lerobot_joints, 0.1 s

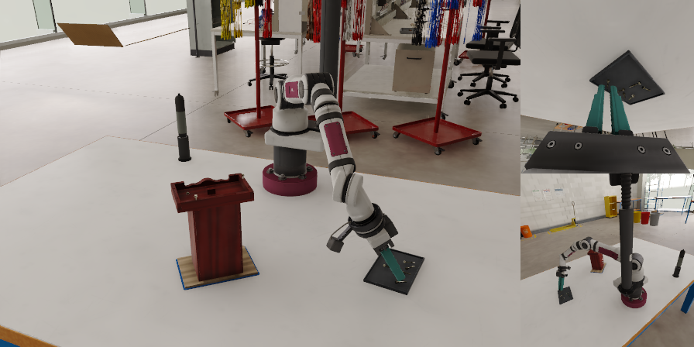R joints -32 68 57 15 72 -129, 390 386 34, -27 42 -87, -84 -54 0, 10. Camera 1274 463 649, -83 -37 -41, -40 92 -2
{"j1.pos": -31.9, "j2.pos": 67.5, "j3.pos": 56.6, "j4.pos": 14.7, "j5.pos": 72.2, "j6.pos": -129.4, "grip.pos": 12}

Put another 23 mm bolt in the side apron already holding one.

{"j1.pos": -31.9, "j2.pos": 68.3, "j3.pos": 56.8, "j4.pos": 15.3, "j5.pos": 71.3, "j6.pos": -129.7, "grip.pos": 12}
